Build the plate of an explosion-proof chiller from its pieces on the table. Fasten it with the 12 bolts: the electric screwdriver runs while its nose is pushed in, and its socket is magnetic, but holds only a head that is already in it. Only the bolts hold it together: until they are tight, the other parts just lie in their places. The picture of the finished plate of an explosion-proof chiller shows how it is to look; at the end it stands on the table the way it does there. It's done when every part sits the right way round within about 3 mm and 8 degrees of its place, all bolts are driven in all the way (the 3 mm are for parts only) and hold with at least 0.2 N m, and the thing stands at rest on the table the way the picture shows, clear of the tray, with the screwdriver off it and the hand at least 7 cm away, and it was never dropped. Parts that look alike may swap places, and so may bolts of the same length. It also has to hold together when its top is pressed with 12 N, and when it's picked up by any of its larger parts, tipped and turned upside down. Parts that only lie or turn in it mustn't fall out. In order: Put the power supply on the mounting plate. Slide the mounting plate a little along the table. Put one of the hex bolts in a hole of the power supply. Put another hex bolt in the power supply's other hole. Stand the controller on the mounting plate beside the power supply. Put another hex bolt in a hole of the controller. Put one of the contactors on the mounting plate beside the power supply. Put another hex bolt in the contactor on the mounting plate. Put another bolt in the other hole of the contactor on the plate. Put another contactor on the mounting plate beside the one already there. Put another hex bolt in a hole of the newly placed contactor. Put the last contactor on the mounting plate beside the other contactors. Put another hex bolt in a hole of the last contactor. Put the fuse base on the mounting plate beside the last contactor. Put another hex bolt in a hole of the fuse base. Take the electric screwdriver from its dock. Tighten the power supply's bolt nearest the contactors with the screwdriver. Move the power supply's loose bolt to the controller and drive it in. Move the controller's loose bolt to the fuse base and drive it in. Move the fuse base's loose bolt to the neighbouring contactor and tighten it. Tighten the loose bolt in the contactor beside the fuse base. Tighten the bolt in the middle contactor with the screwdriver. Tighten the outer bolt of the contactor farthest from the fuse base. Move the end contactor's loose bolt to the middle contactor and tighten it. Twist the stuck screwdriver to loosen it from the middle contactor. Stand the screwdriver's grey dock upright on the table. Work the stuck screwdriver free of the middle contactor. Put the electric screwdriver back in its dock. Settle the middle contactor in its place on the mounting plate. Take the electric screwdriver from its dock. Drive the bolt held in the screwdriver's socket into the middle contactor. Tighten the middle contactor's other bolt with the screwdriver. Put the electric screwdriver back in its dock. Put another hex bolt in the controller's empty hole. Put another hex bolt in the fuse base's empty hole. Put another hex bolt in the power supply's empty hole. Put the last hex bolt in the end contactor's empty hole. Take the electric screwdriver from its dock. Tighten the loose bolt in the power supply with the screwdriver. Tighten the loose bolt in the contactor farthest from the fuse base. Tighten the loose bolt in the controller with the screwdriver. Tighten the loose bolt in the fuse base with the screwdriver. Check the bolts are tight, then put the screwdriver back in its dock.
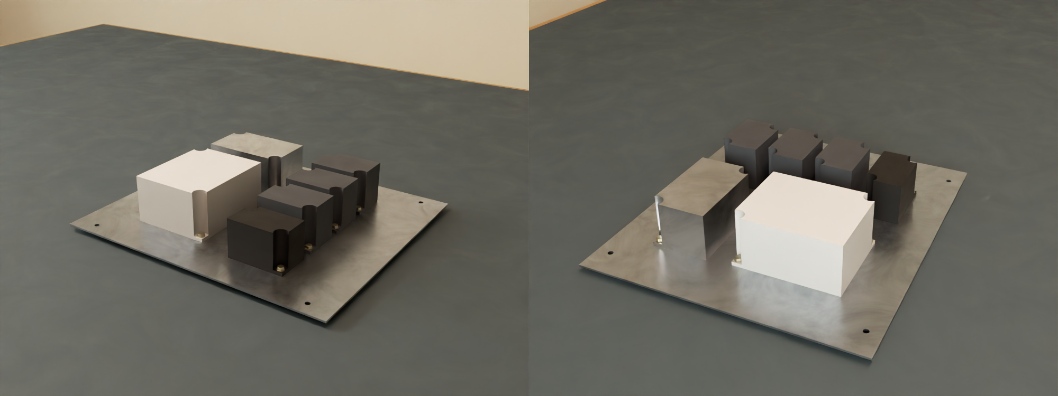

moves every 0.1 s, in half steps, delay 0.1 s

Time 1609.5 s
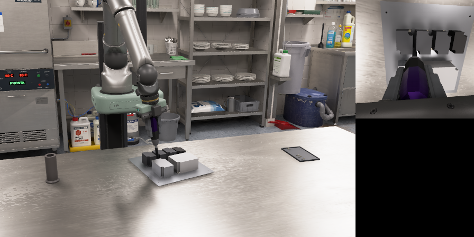C517 R482618578513599505577486562031e438488615

hold
hold
hold
hold
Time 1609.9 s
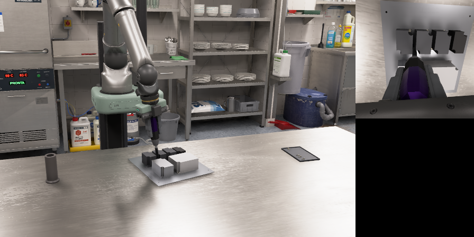C517 R482618577513599505577486562031e438488615

hold
hold
hold
hold
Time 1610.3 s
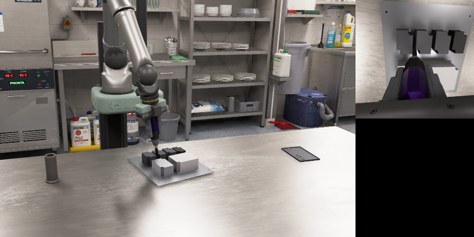C517 R482618577513599505577486562031e438488615

hold
hold
hold
hold
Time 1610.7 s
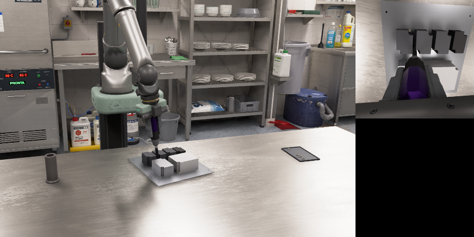C517 R482618577513599505577487562031e438488615

hold
hold
hold
hold
